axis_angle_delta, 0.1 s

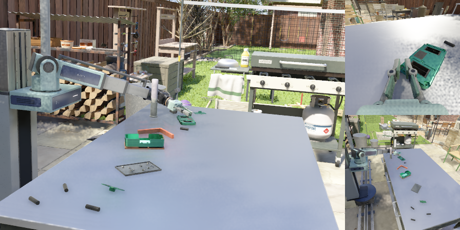R 763 325 32, 85 -46 -25, -47 -88 3, 11. Base. Camera 1165 -1958 555, -21 95 -23, 97 22 5

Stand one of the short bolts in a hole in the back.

position: 0.0 0.1 0.4; rotation: 0.68 0.58 0.45 0.2; gripper: 1.1
